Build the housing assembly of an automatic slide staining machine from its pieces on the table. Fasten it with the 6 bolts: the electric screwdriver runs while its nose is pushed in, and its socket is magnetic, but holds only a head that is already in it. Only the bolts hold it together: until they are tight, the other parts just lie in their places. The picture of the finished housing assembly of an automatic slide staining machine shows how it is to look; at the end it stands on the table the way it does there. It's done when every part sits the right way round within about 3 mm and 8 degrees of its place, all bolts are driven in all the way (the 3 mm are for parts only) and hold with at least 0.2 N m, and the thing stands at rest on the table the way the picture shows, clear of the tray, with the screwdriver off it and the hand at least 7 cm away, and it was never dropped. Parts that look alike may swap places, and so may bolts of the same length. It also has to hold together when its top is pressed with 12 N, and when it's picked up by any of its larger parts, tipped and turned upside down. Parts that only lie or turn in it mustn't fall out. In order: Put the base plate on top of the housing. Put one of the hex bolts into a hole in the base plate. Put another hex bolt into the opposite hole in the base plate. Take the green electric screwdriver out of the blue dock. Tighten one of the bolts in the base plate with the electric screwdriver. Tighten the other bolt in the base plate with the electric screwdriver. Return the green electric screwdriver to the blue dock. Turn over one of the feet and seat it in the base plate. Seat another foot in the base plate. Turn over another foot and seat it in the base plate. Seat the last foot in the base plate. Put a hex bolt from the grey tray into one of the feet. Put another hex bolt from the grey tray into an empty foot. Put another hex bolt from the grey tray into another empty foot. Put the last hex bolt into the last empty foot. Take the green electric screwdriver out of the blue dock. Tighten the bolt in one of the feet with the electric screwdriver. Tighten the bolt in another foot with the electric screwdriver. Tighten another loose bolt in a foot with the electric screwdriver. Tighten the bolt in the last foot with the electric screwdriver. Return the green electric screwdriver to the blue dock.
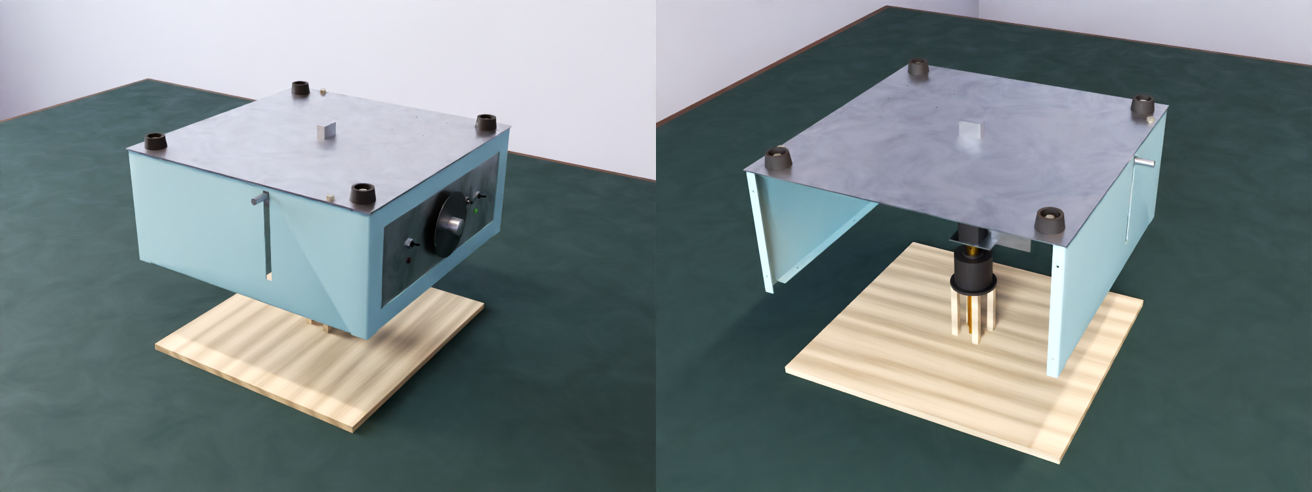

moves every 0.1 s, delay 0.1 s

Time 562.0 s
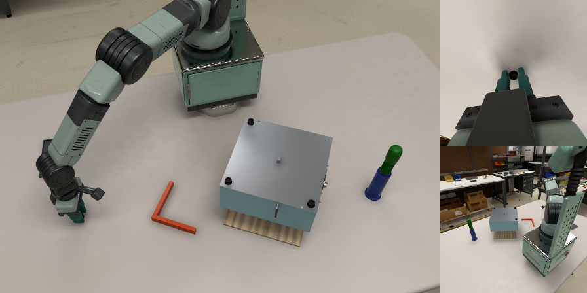C552 R403771400500600500498500600022e448658441

hold
R500500500500500500497
hold
R500500500500500500497
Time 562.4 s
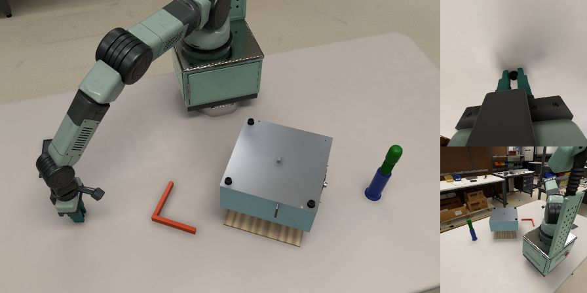C552 R403771400500600500498500600018e448658441

hold
hold
R500500500500500500497
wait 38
R501498500
R501496500
R504489501
R510482503
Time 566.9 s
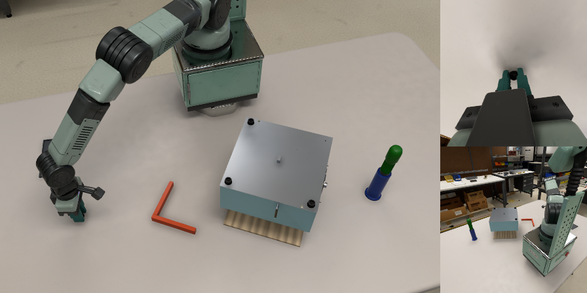C552 R403770400501600500498500600018e449657441

R518474504
R528470506
R538469508
R545471509
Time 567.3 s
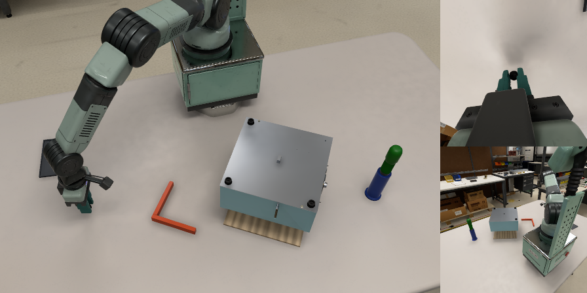C552 R412759402500600499498501600018e454646442

R547474511
R549475511
R550475511
R549478510
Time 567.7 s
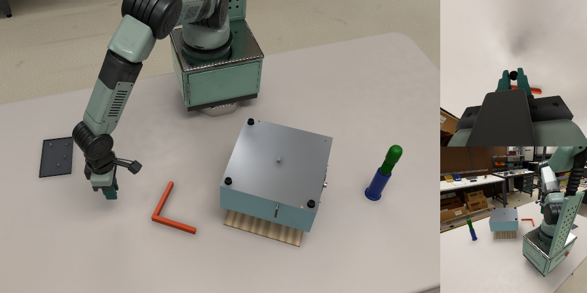C552 R432748407500600499498501600018e467629445

R549478510
R550477511501501500500
R549477511
R549477510
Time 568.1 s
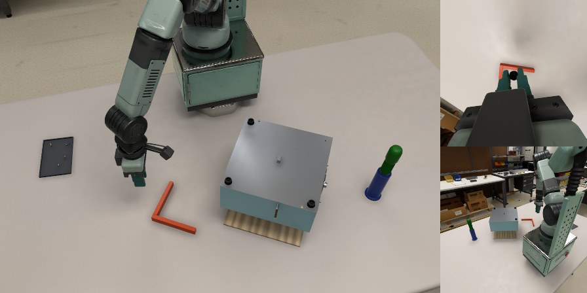C552 R452739411500600500498500600018e482617450

R550477509
R550478510
R549479510
R550479510
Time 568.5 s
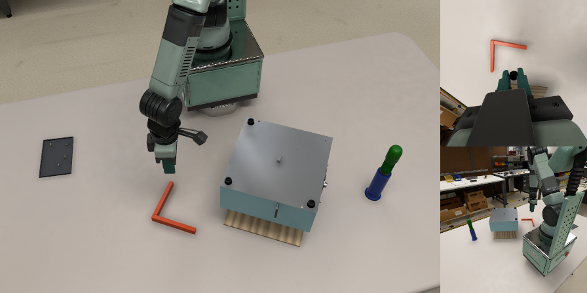C552 R472730415500600500499500600018e496608458

R551479511500501500500
R550479511
R551480511
R552482510
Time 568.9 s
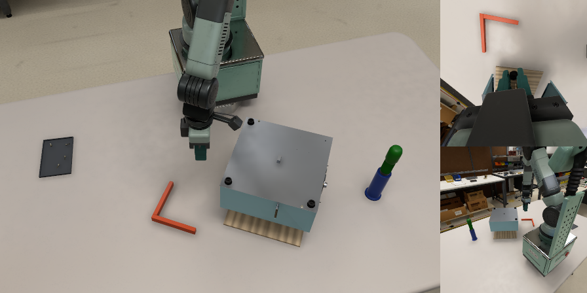C552 R493721420500600500500500600018e507601469

R553485509
R554487508
R555489508
R556491509
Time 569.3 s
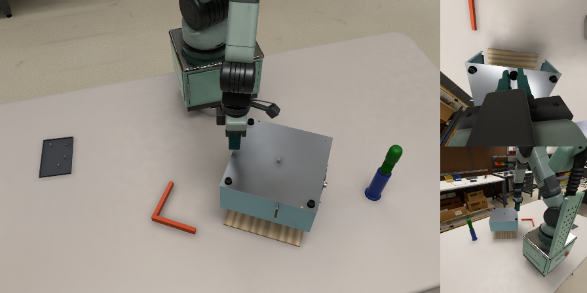C552 R515715423499600500500500600018e516598479

R556493509500501499500
R556493507
R556494507
R556495507
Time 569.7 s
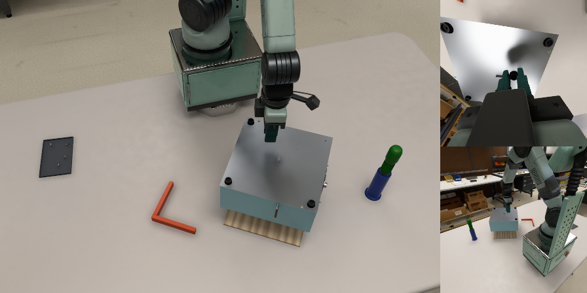C552 R538712427500600500500500600018e525598485

R555497508
R556498509
R551502508
R546505507
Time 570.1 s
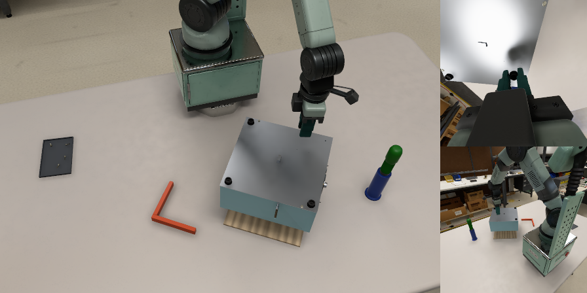C552 R561711430500600500500500600018e534601489

R534508505
R522508504
R512506502
hold
